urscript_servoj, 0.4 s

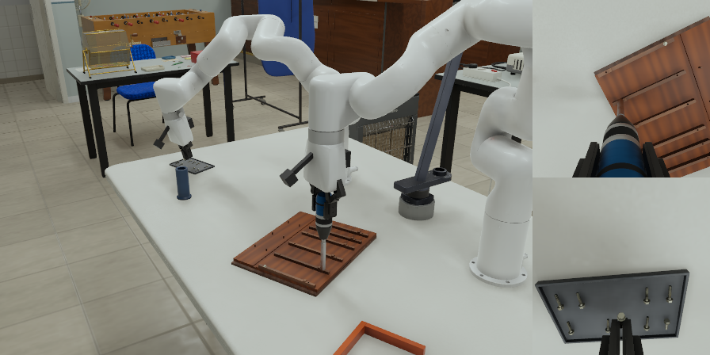R joints -9 39 -39 101 15 56 -65, 437 -721 58, -23 -5 -97, 22 -97 -1, 2. L joints 17 -9 11 133 2 55 27, 422 134 193, 1 0 -100, 0 -100 0, 37. Camera 1018 978 688, -44 -81 -39, -88 48 -3
servoj([-0.1529, 0.6821, -0.6863, 1.7694, 0.2621, 0.9748, -1.1405]) # right
rq_move(250) # right
servoj([0.2968, -0.1641, 0.1940, 2.3239, 0.0328, 0.9663, 0.4683]) # left
rq_move(148) # left

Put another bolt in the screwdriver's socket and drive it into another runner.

servoj([-0.1056, 0.5079, -0.6665, 1.7912, 0.1882, 1.1646, -1.2458]) # right
rq_move(255) # right
servoj([0.2969, -0.1643, 0.1942, 2.3310, 0.0330, 0.9573, 0.4691]) # left
rq_move(176) # left
